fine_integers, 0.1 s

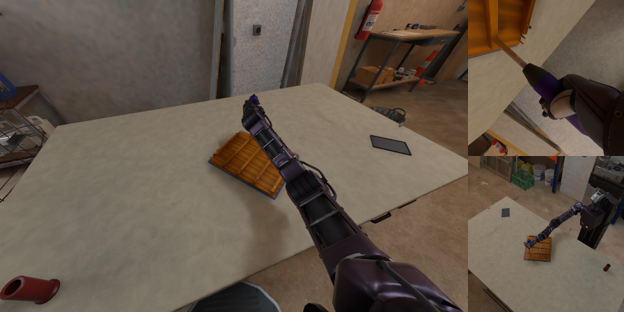R 752 -173 161, 67 -72 -17, 69 69 -20, 0, tips 13 44 99, 19 46 102, 4 29 98, -10 41 102, -22 38 90. Base. Head -5 45. Camera 131 -9 513, 70 -6 -71, -9 -100 0
75194,-17254,16055,5481,17157,-7454,0,1283,4406,9896,1855,4565,10198,430,2872,9813,-1026,4117,10219,-2229,3802,8956,0,0,0,-909,7938

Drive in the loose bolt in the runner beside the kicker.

75171,-17276,15691,5458,17164,-7507,0,1976,6285,8840,1630,2848,9243,429,2702,9758,-1026,4111,10220,-1984,3608,8845,6,3,-2,-916,7937
